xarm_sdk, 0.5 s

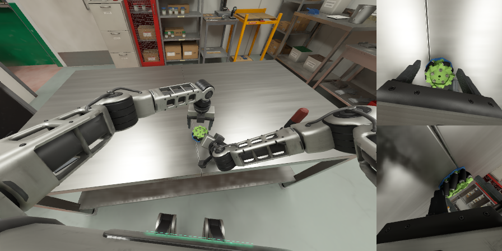R 464 -66 20, 79 12 -60, 17 90 40, 0. L 511 -14 40, 0 0 -100, -2 -100 0, 88. Base. Head 5 50. Camera 116 7 516, 64 6 -77, 9 -100 0
right.set_servo_cartesian([464.1, -65.8, 19.9, 146.6, 43.6, 144.7])
right.set_gripper_position(0)
left.set_servo_cartesian([511.5, -13.9, 39.7, -179.8, 0.0, -1.2])
left.set_gripper_position(682)
base.move(0.0, 0.0, 0.0)
head.move(5.0, 50.1)

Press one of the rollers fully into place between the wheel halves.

right.set_servo_cartesian([465.3, -65.9, 19.6, 146.5, 43.7, 144.6])
left.set_servo_cartesian([507.2, -12.2, 35.4, -179.8, 0.0, -1.2])
